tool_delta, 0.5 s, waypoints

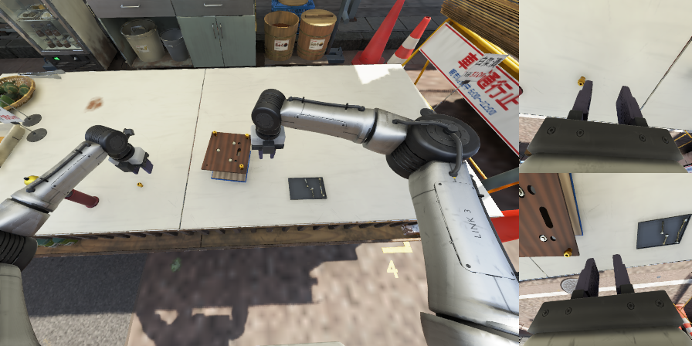R 22 477 320, -1 100 -3, 100 1 5, 25. L -448 584 318, 0 100 -1, 100 0 5, 40. Base. Head -2 63. Camera 673, 0 89 45, 100 0 0

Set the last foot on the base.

R500500500500500500500 L475452532501501500500
